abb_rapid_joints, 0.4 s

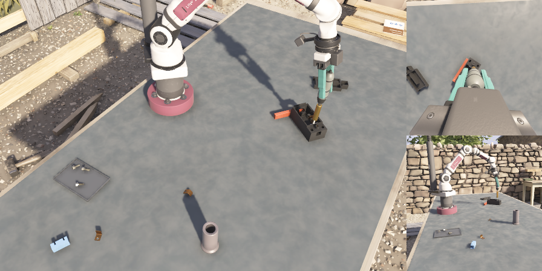R joints 27 36 78 -26 63 14, 450 -262 192, 14 -21 -97, -81 -59 1, 30. Camera -66 -1007 880, 13 67 -73, 98 -18 0
MoveAbsJ [27.0,36.0,78.2,-25.5,62.9,14.4], vmax, fine, tool0;
g_MoveTo 30.3;

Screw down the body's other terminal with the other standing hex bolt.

MoveAbsJ [22.4,37.1,78.3,-26.5,62.2,19.9], vmax, fine, tool0;
g_MoveTo 0.0;
